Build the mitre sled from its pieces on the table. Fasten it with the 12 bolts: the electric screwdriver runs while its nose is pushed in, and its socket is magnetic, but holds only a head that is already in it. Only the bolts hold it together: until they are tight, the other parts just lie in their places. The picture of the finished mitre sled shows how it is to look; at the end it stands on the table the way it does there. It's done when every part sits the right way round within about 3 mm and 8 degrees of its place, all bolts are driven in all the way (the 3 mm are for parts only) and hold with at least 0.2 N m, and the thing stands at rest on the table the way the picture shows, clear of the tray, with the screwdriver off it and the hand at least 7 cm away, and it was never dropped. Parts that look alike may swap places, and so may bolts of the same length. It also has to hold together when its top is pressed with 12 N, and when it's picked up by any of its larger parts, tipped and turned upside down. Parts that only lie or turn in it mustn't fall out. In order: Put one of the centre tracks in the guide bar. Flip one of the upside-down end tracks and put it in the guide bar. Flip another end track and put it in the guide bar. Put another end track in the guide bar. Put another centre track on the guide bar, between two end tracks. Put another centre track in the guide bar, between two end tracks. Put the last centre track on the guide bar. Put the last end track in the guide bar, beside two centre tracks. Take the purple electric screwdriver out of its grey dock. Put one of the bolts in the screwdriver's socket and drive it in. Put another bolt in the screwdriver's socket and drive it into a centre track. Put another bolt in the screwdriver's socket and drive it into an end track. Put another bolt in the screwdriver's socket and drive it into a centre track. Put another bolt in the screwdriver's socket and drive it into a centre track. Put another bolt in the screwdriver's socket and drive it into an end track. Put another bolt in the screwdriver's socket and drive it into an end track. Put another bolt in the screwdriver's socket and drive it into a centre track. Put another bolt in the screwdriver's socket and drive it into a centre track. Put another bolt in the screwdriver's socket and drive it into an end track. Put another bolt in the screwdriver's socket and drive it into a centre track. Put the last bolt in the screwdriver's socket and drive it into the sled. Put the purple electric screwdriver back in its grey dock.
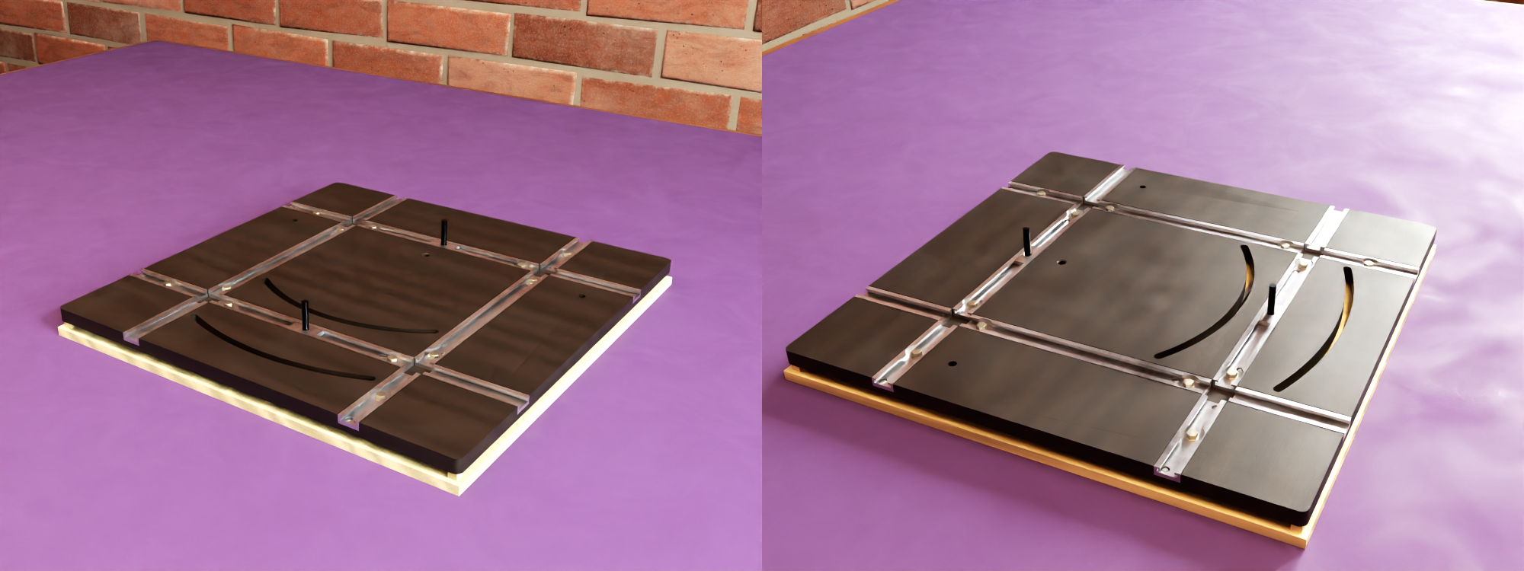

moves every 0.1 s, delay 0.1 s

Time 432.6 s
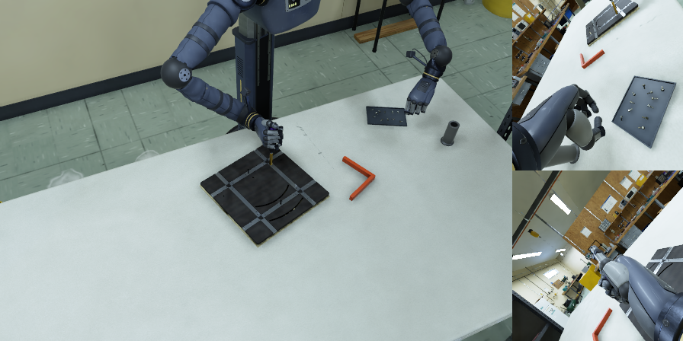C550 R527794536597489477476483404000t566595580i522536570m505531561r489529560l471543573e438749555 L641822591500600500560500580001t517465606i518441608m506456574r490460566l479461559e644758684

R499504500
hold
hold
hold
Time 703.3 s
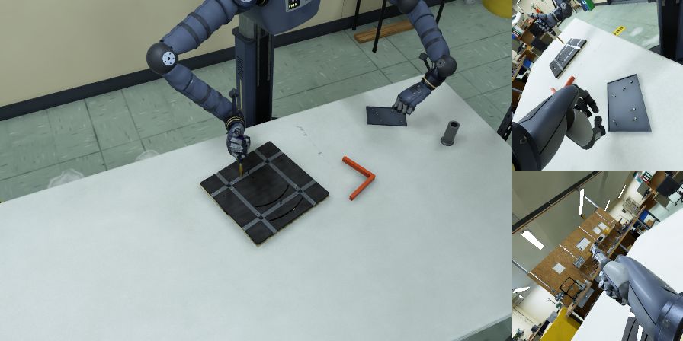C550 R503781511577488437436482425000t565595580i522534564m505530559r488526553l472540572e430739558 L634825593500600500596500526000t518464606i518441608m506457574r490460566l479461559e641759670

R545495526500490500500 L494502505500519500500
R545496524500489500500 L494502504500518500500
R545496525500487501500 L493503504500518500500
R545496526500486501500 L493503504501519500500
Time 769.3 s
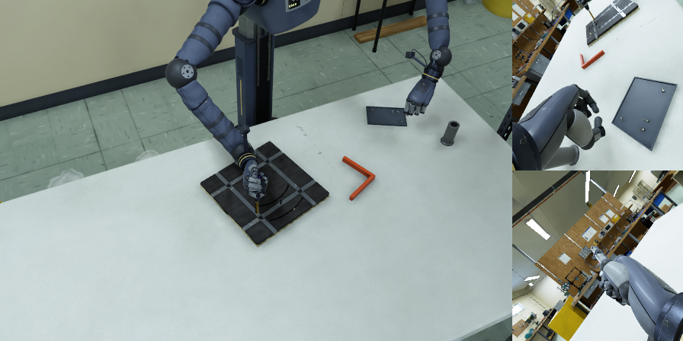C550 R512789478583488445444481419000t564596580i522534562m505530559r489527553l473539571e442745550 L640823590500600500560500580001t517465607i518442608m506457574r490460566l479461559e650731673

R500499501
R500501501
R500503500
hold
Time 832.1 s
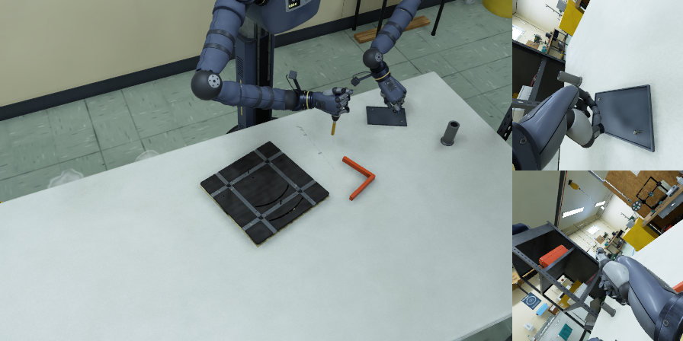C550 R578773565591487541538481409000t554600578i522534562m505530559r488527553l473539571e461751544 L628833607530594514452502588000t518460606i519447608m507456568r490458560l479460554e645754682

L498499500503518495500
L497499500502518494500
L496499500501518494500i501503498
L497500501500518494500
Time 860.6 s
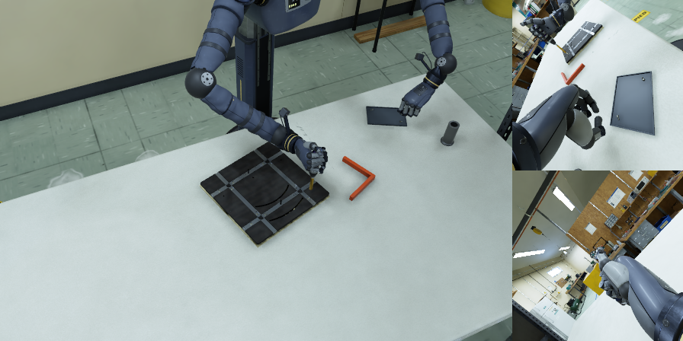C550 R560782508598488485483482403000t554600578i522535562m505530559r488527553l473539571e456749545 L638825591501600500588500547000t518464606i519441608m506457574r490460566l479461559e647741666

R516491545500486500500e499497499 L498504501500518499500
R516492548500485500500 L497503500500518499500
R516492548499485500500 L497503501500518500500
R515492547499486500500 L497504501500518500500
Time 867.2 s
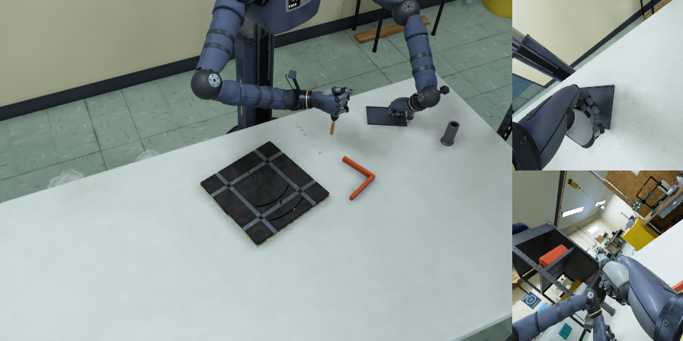C550 R578773565590488541538481410000t554600578i522535562m505530559r488527553l473539571e462749543 L635838595502600496552495415000t518461606i519447608m506457568r490459560l479460554e629749639

L499495503496494506500t500498499
L497494505494491508500
L497492506493488510500
L497492506492487511500
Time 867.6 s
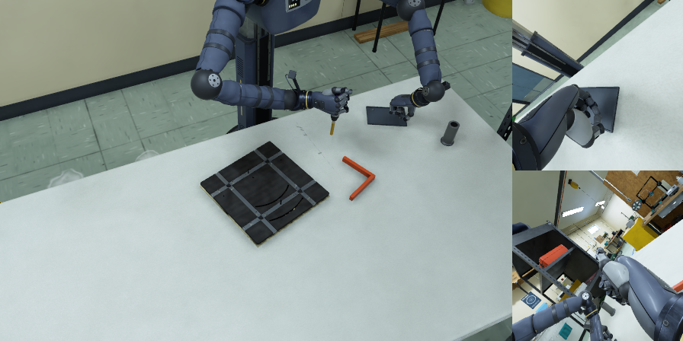C550 R578773565590488541538481410000t554600578i522535562m505530559r488527553l473539571e462749543 L634835597492599487563495423000t518460606i519447608m506457568r490459560l479460554e635747646

R503500500501500500500 L496494506491487511500
R506500500502500500500 L496496506491487510500
R514501501506500500500 L496497506490488510500
R523502501511500500500 L496497506490488510500
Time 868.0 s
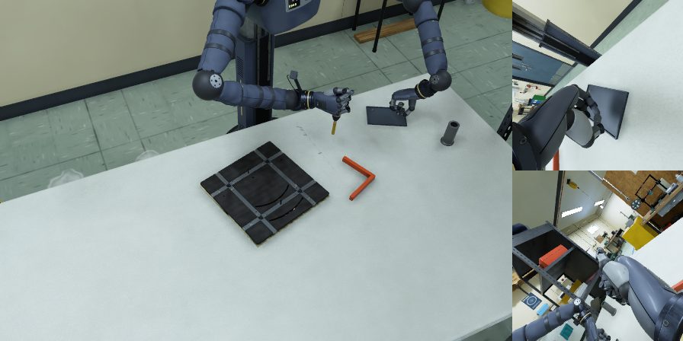C550 R581774565590485540538485409000t554600578i522535562m505530559r488527553l473539571e464751543 L632833598482594471577496437000t518460606i519447608m506457568r490459560l479460554e642748660

R531504500515499500500 L496498506490488509500
R537506500516499500500 L495499505489487508500
R542507503517499500500e540514502 L494500505489487507500
R546508507517499501500 L495501506488488507500
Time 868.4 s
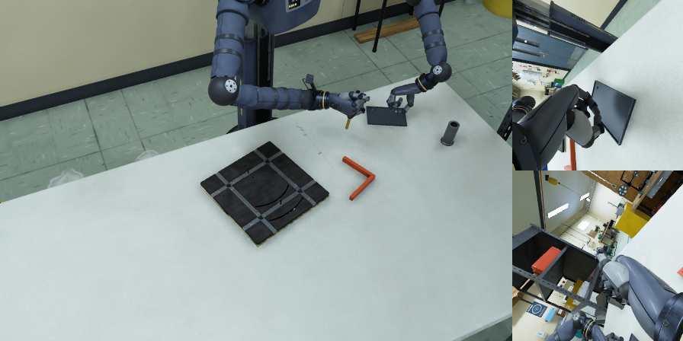C550 R596776565589475537540507409000t554600578i522535562m505530559r488527553l473539571e479757544 L629832600478586453588497453000t518460606i519447608m506457568r490459560l479460554e646750674

R548509511515499501500 L495501506488488507500
R547511515514499501500e545517512 L494502506488488506500e501506532
R545511518512500500500 L493503506487488505500t500499500
R543510520509500500500e543513518 L493504506487487505500
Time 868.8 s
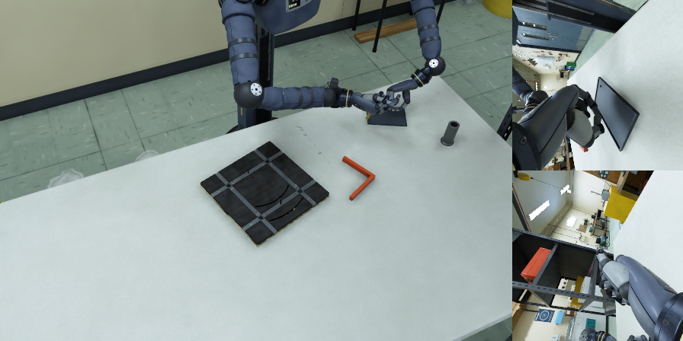C550 R617780571588467533542526413000t554600578i522535562m505530559r488527553l473539571e498765549 L627833602482574435596498471000t518460606i519447608m506457568r490459560l479460554e646753688

R541510522506500501500 L493504506487487504500
R539509522505500501500 L493505506486487503500
R531511520e531509520 L493505506487488503500
R521512517502500501500 L494504506488489502500
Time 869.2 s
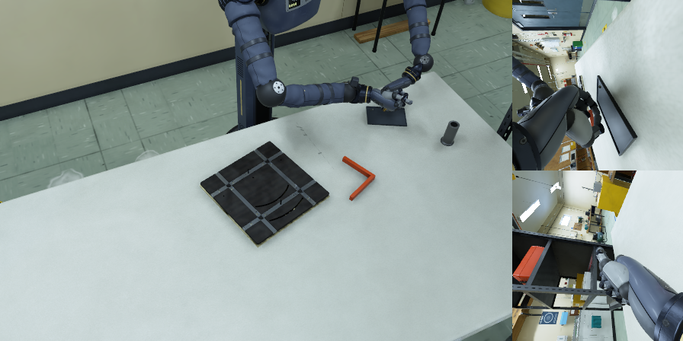C550 R633784580588464530542532415000t554600578i522535562m505530559r488527553l473539571e514770559 L625834604492559419599499490000t518460606i519448608m506457568r490459560l479460554e643758701

R511513513 L495503504491491501500
R504512510 L496502503494494501500
R500509507
R500506505
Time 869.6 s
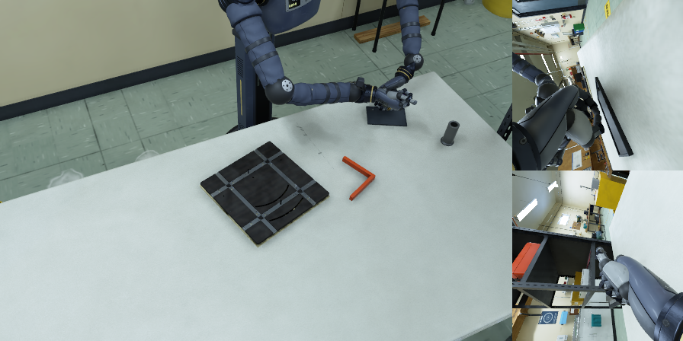C550 R636790585588464530542533416000t554600578i522535562m505530559r488527553l473539571e517773563 L623835605499551414600500499000t518461606i519448607m506457568r490459560l479460554e640762707

R500503503500500501500 L500500500499500500500t500498499i500502499
L500500500
hold
hold
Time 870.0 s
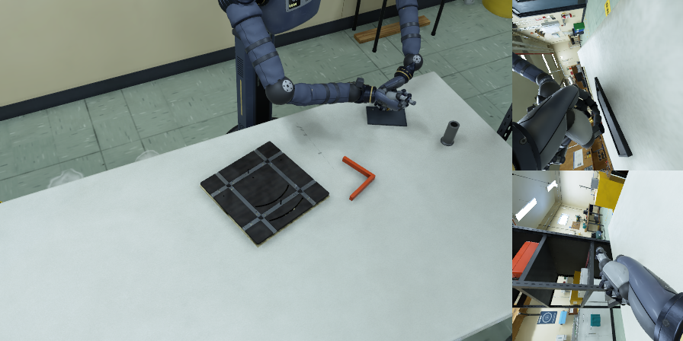C550 R636791586588464530542533416000t554600578i522535562m505530559r488527553l473539571e518773564 L623835605499550413600500499000t518461606i519448608m506457568r490459560l479460554e640762707

hold
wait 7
Lt500496498i501505497m500499499
L500499500t500495498m500499498r500499498l500499498
L500498499m500500497
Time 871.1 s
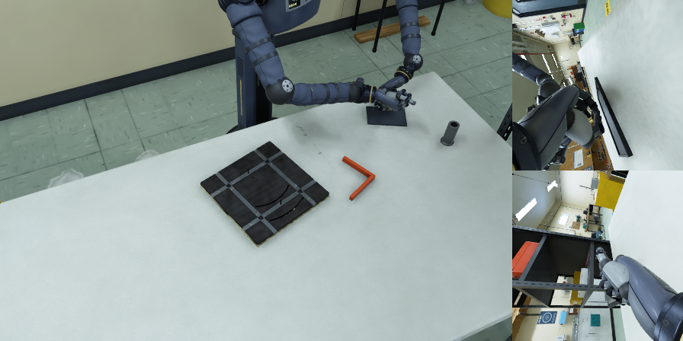C550 R636791585588464530542533416000t554600578i522535562m505530559r488527553l473539571e518773564 L623835605499550413600500499000t518460607i519448607m506456567r490459560l479459554e640762707

L500497499t500495497i501505497m500500497r500499497
L499497499l500499498
L499497499m500499498r499499498
L500498498
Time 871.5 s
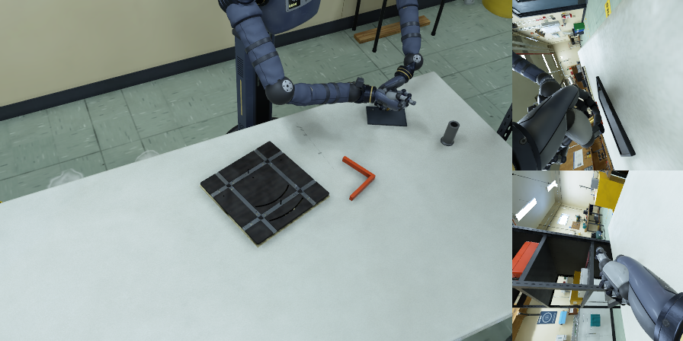C550 R636790585588464530542533416000t554600578i522535562m505530559r488527553l473539571e518773564 L623834604499550413600500499000t518460607i519448607m506456564r490458557l478458551e640761707

R500500500 L500498497
L500499496
L501500496
hold
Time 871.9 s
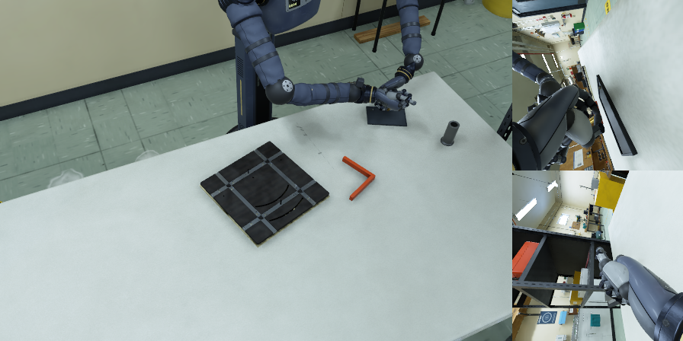C550 R636790585588465530542533416000t554600578i522535562m505530559r488527553l473539571e518773564 L623834603499550413600500499000t518460606i519448607m506455563r490457556l478458551e640762706

L500500498
L499500498
hold
hold
hold
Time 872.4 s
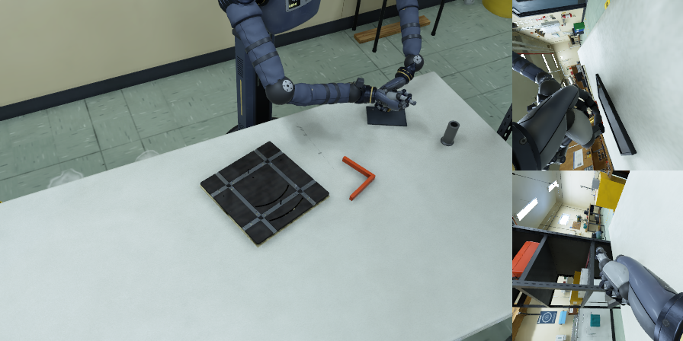C550 R636791585588465531542532415000t554600578i522535562m505530559r488527553l473539571e518773564 L623834602499550413600500499000t518460606i519448607m506455563r490457556l478458551e640762705

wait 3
L499499499501500500500t499494497i501506496
L499499499503500500500i501507496
L499498500505500500500
L499497501509500500500
L499496501512500500500
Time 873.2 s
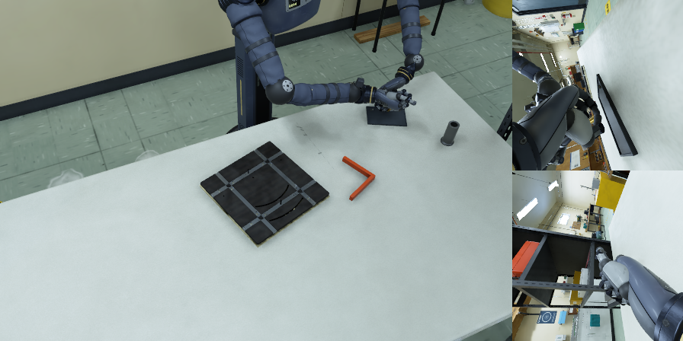C550 R636791585588465531542532415000t554600578i522535562m505530559r488527553l473539571e518773564 L623834603499555416600500500000t518460607i519448607m506455563r490457556l478458551e642759704

L498496501513500500500
L498496501512500499500t499493496
L499496501510500499500
L500497501507500500500
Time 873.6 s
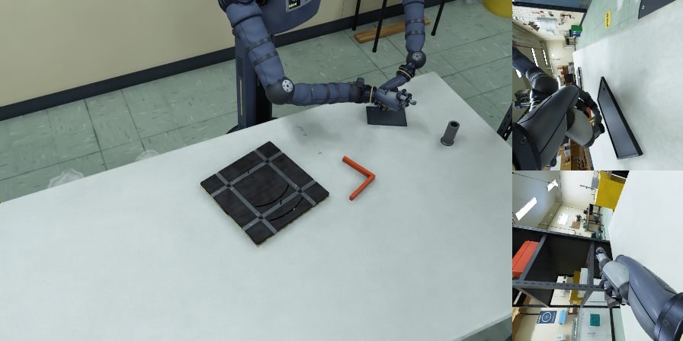C550 R636790585589465531542533416000t554600578i522535562m505530559r489527553l473539571e518773564 L623833604500569427600500500000t518461607i519448608m506455563r490457556l478458551e645753700

hold
L499498500499500500500
L499497499495500500500
L500496498493500500500
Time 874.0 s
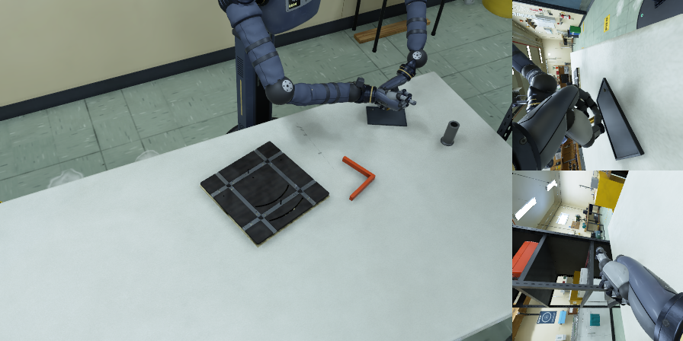C550 R636791585589465530542534416000t554600578i522535562m506530559r489527553l473539571e518773564 L623833604500570429600500500000t519461607i519448607m506455563r490457556l478458551e645753701

L500497498492500500500t500492495
L500497497491500500500t500493496
L500497497493500500500
L500497498496500500500
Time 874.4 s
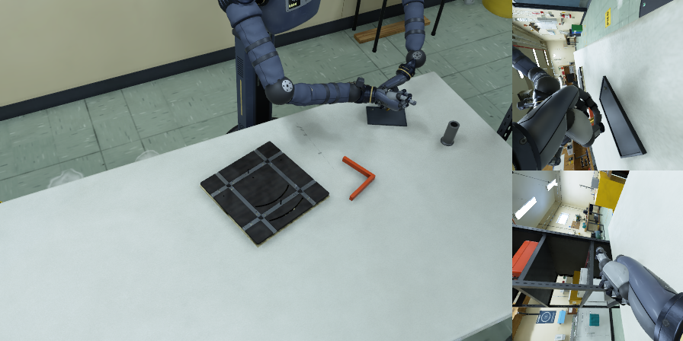C550 R636790585589466531542533416000t554600578i522535562m506530559r489527553l473539571e517773563 L623832603500562421600500500000t519459606i519449607m506455563r490457556l478458551e643756704

L500497498498500500500
hold
hold
hold
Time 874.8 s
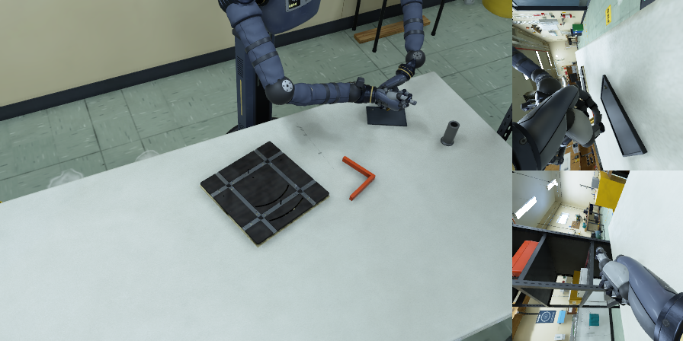C550 R636790585589466531542533415000t554600578i522535562m506530559r489527553l473539571e517773563 L623832603500560420600500500000t519459606i519449607m506455563r490457556l478458551e643757704

Li501505497
L499499499t499496497i500502498m500500502r500500502l501501501
L499500500t499502499i500496500m500500505r500501504l501503503
L500503502t499506500i499492501m500502508r500501506l501502505
L500505503t499507501i499491502m500501509r500501504
L500508505t498507501i498492501l500501503
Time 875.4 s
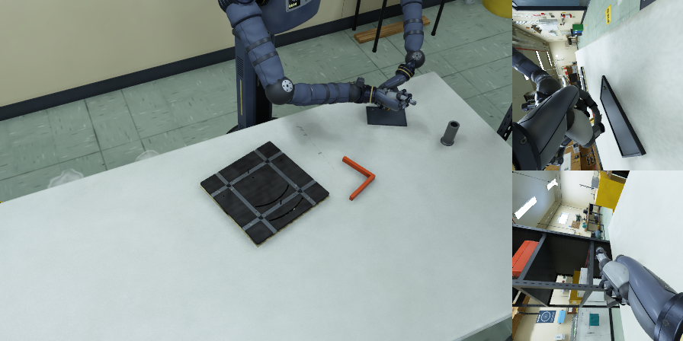C550 R636791585589465531542533416000t554600578i522535562m506530559r489527553l473539571e518773564 L623833603500559420600500500000t518462605i519444607m506457569r490459561l479460555e643758704

L500509507t499504501i499496501m500500502r500500502l500500502
L499507505t500501500i500499500m500500502l500500502
L499504503t500499500i500501500m500500501r500500502l500500502
Lr500500502l500500502
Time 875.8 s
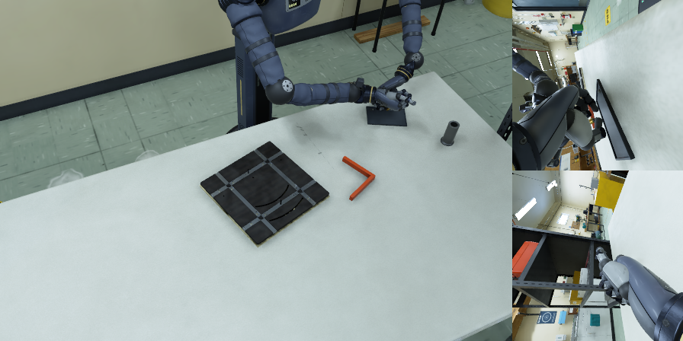C550 R636791585588465530542533416000t554600578i522535562m506530559r489527553l473539571e518773564 L623836605500559420600500500004t517467606i518439608m506457574r490459563l479460558e642759705

L500501501
Li500501500
Lr500501501
hold
R500498500 Lt500501500
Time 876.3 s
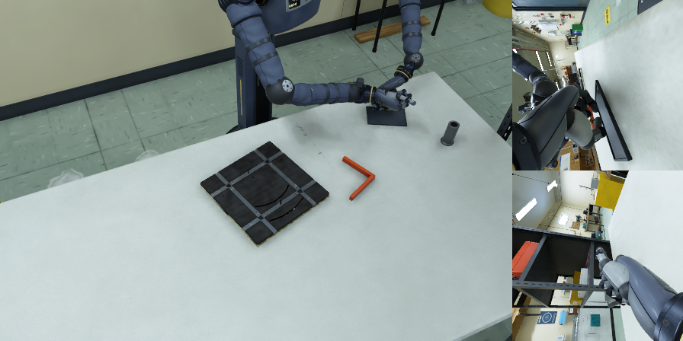C550 R636791585588464530542533416000t554600578i522535562m506530559r489527553l473539571e518773564 L623836606500560420600500500002t517466606i518440608m506457574r490459566l478461559e642759705

R500496498 L500498503t501498499i501503499m500500499
R499493494 L500495505501500500500t501495497i501506497m500500497r500500497l501500498
R494489488499501501500e494491488 L502492506504499500500t501492496i502508496
R487486482498503502500 L502489504507498500500i501506497m500500497r500500497l501500497
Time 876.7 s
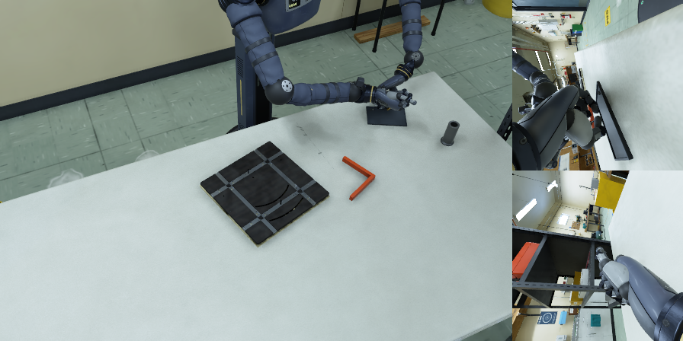C550 R636788583589465530541533415000t554600578i522535562m506530559r489527553l473539571e516772562 L623834608500562421600500500000t518462604i519445606m506457572r490460564l479460558e643757706

R476488474496505503500 L504489499512497500500t499503502i499496502m500500502r500500502l500500502
R466491467494507504500e469488477 L505490494515496501500m500500503r500500502l500500502
R461493465493508505500 L506490490517495501500t499505503m500500502
R461495466492508505500 L506491490517494501500m500500502r500500501
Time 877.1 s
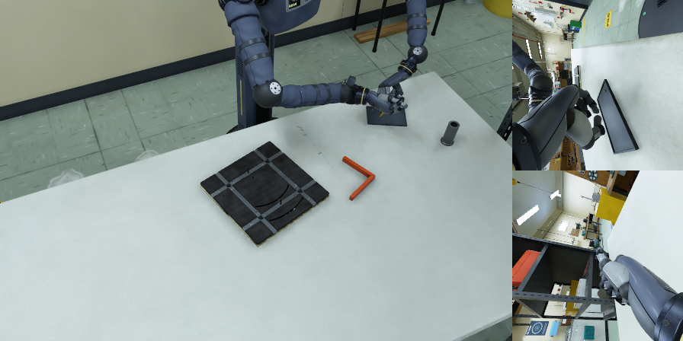C550 R623784569593472523531528409000t554600578i522535562m506530559r489527553l473539571e504767552 L625831606503576436600501506000t517464606i518442607m507457573r490460565l479461559e647749701

R462495466492508504500e465487483 L508491490517493501500
R462494465493508504500 L508491490517491502500e508479473
R462494465493508504500 L508490489516490503500
R461495466493508503500 L508490488515490503500
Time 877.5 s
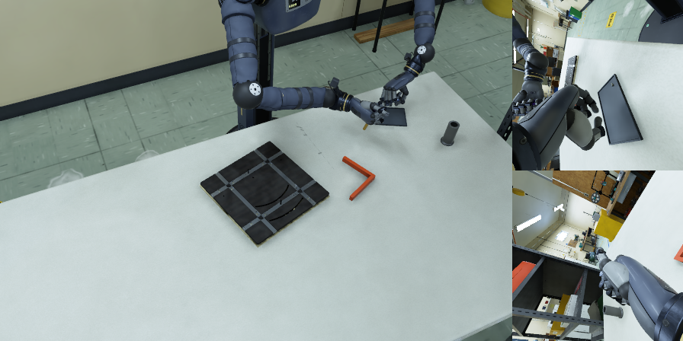C550 R606783554597481514518519404000t554600578i522535562m506530559r489527553l473539571e488761546 L629827602507590457598501519001t517465606i518441608m507457575r490460566l479461559e650740690

R461494468492508503500e467486493 L508491489514489503500
R461495469492509503500 L509492489513488503500
R461496469493509503500 L509493490512487504500
R461497469493509503500e469487499 L508494490511486504500
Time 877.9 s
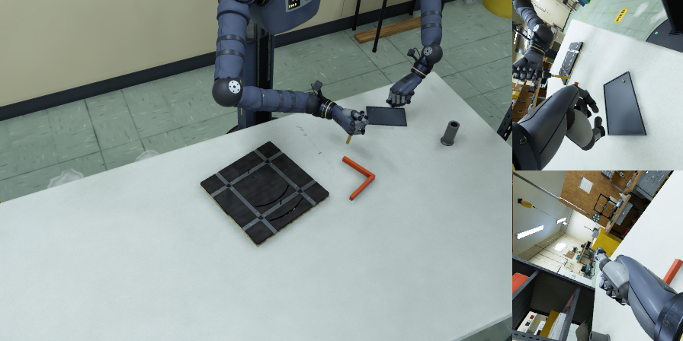C550 R589781539599486503505508400000t554600578i522535562m506530559r489527553l473539571e473756544 L633824598508597477593501536001t517465606i518441608m507457575r490460566l479461559e651736682

R461495469492509502500 L508494490510485504500
R461496468493509502500 L508494489508484504500
R461497469493509502500e473488502 L508495490507483504500
R461495470493509502500 L508494490506483504500
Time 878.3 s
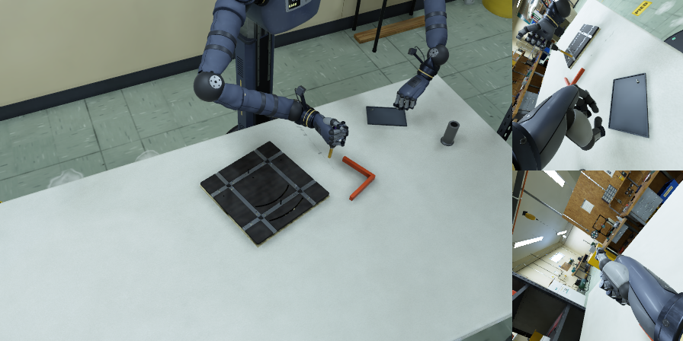C550 R572780525599489491491497400000t554600578i522535562m506530559r489527553l473539571e461750544 L637822594505600492582500557001t517465606i518441608m507457575r490460566l479461559e651733676

R461495470493509501500 L508495491505483504500
R460497469493509501500 L508496492503484504500
R460499469493509501500e481489505 L507500494503486503500
R464501472493508501500 L505503495502488502500
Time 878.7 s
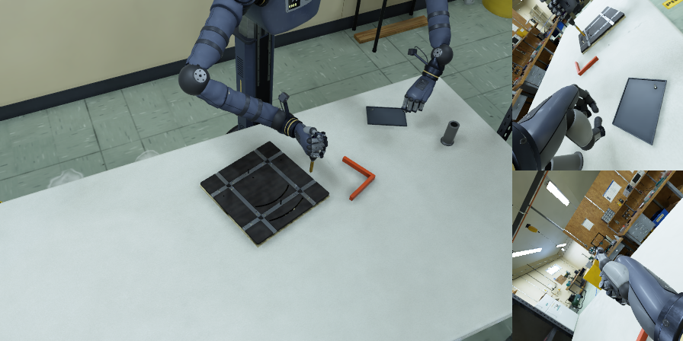C550 R555778511597489480478486403000t554600578i522535562m506530559r489527553l473539571e450746546 L640821591500600499566501575001t517465606i518441608m507457575r490460566l479461559e650731674

R474506478495506501500 L503505497501493501500
R484513486497504501500 L501506499
R493517493
R499519498 L500501500
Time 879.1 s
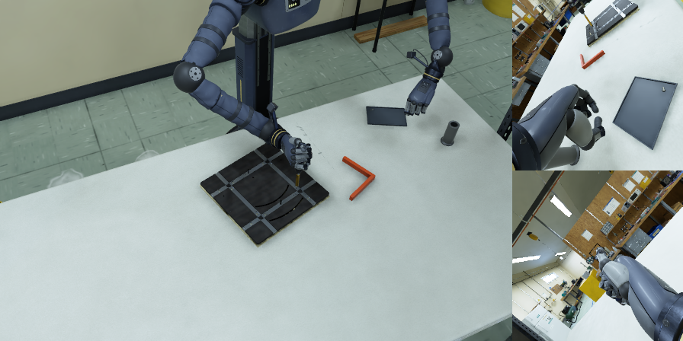C550 R547783503596488474472481406000t554600578i522535562m506530559r489527553l473539571e449747547 L640823590499600500561500579001t517465606i518441608m507457575r490460566l479461559e650732673

R501514500
R500508500
R500503500
hold
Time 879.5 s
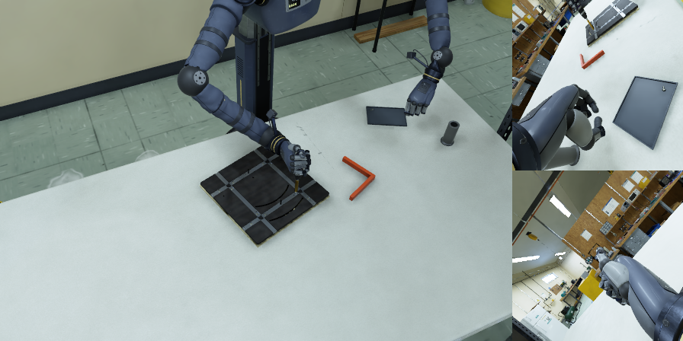C550 R547788503596488474472481406000t554600578i522535562m506530559r489527553l473539571e451750547 L640823590500600500561500579001t517465606i518441608m507457575r490460566l479461559e650732673

hold
hold
hold
hold
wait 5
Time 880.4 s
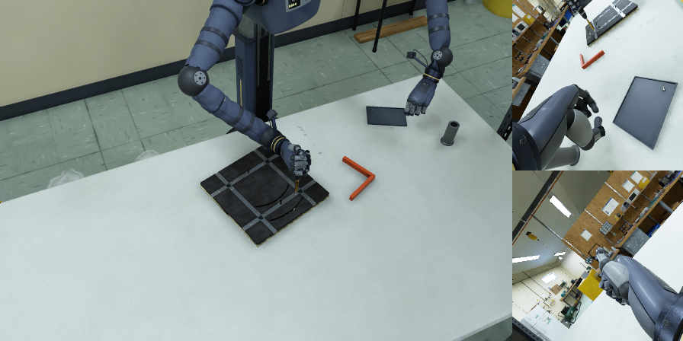C550 R547788503596488474472481406000t554600578i522535562m506530559r489527553l473539571e451750547 L640823590500600500561500579001t517465606i518441608m507457575r490460566l479461559e650732673

hold
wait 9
R500500501
R500501500
R499502500
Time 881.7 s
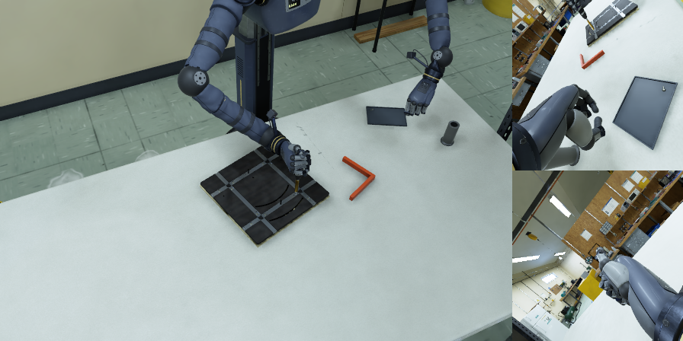C550 R547788503596488474472481406000t554600578i522535562m506530559r489527553l473539571e451750547 L640823590500600500561500579001t517465606i518441608m507457575r490460566l479461559e650732673

R499502500
R500502500
R500503500
R500503501
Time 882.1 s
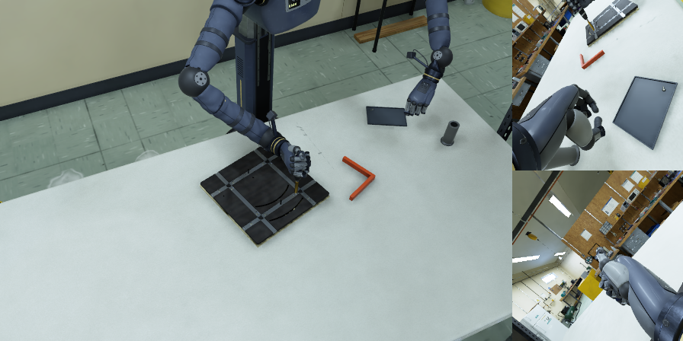C550 R547789503596488474472481406000t554600578i522535562m506530559r489527553l473539571e452750547 L640823590500600500561500579001t517465606i518441608m507457575r490460566l479461559e650732673

R500503501
hold
R499503500
hold
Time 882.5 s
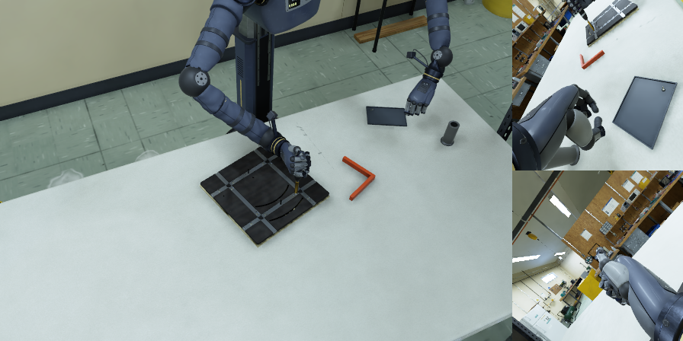C550 R547790503596488474472481406000t554600578i522535562m506530559r489527553l473539571e452751547 L640823590500600500561501579001t517465606i518441608m507457575r490460566l479461559e650732673

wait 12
R500501500
R500499500
R499498500
hold
R500498500
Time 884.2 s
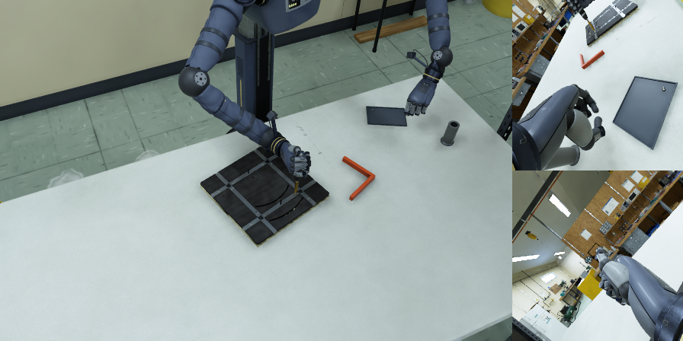C550 R547789503596488474472481406000t554600578i522535562m506530559r489527553l473539571e452750548 L640823590500600500561500579001t517465606i518441608m507457575r490460566l479461559e650732673

hold
R501500500
R500502500e504499498
R500503501
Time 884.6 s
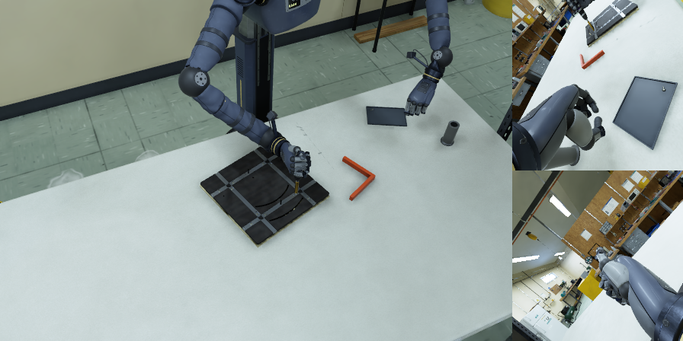C550 R547790503596488474472481406000t554600578i522535562m506530559r489527553l473539571e452750547 L640823590500600500561500579001t517465606i518441608m507457575r490460566l479461559e650732673

R500502500
hold
hold
hold
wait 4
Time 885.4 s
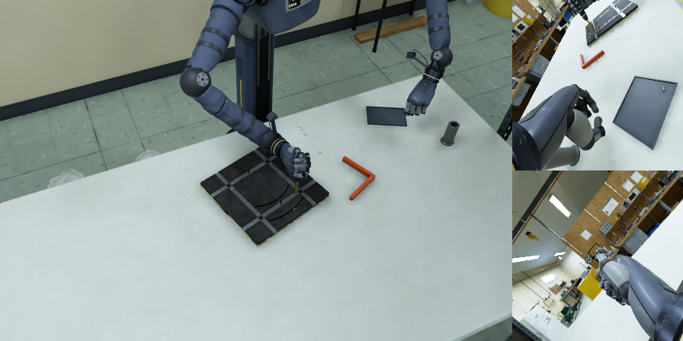C550 R547790503596488474472481406000t554600578i522535562m506530559r489527553l473539571e453750547 L640823590500600500561500579001t517465606i518441608m507457575r490460566l479461559e650732673

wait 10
R500500501
R500501501
R500502501
R500503501
R500505501
R501506500
hold
